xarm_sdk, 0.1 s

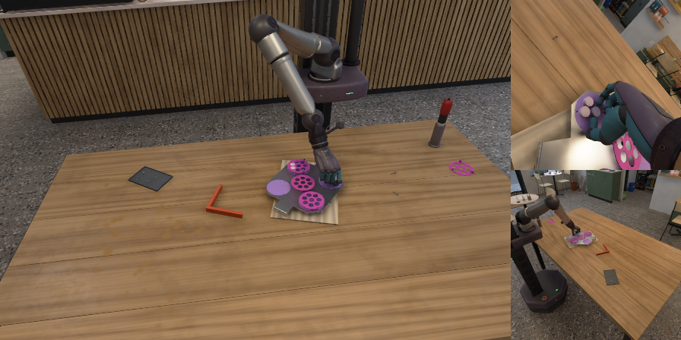R 498 -73 24, 0 0 -100, 95 32 0, 15, tips 17 26 106, 17 69 107, 6 43 74, -10 40 66, -21 39 60. Base. Camera 1454 -401 877, -78 5 -62, 10 99 -4
arm.set_servo_cartesian([497.5, -72.6, 24.1, -179.9, -0.1, 108.7])
arm.set_gripper_position(137)
arm.move_thumb(17.0, 25.5, 106.4)
arm.move_index(17.2, 68.7, 107.2)
arm.move_middle(6.4, 43.3, 74.1)
arm.move_ring(-9.8, 40.4, 66.0)
arm.move_little(-21.1, 39.1, 59.8)
base.move(0.0, 0.0, 0.0)

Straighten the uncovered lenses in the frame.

arm.set_servo_cartesian([496.9, -72.8, 23.2, -179.9, -0.1, 108.7])
arm.set_gripper_position(139)
arm.move_thumb(17.0, 25.5, 106.6)
arm.move_index(17.2, 68.8, 107.2)
arm.move_middle(6.4, 43.3, 74.2)
arm.move_ring(-9.8, 40.4, 66.1)
arm.move_little(-21.4, 39.3, 59.9)
base.move(0.0, 0.1, 0.0)
